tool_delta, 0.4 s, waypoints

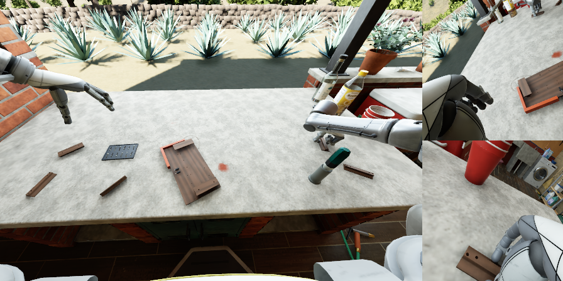R 599 552 516, 1 100 6, 97 0 -25, 17, tips 16 28 122, 18 74 124, 7 48 68, -11 46 60. L -399 273 386, 0 100 0, -74 0 -67, 104, tips 9 10 133, 25 -112 135, 6 -113 135, -11 -113 132. Base. Camera 557, 0 72 69, 100 0 0

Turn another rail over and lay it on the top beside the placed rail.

R500493468504500500485t501515496i502484494m500500500r500499501 L518472499509496514500t500499500i500500500m500500500 B500500500
